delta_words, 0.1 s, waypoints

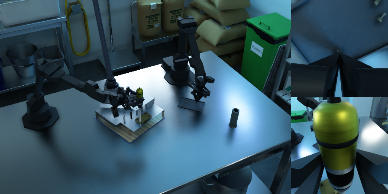R -39 1056 1306, 88 33 35, 37 1 -93, 34. L 300 1288 1563, 0 100 1, -60 0 80, 0. Camera 1308, -1 63 78, 100 1 0

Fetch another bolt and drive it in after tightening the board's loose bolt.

R right 0 tipaway 0 close 5 L left 4 near 4 tipaway 0 open 1
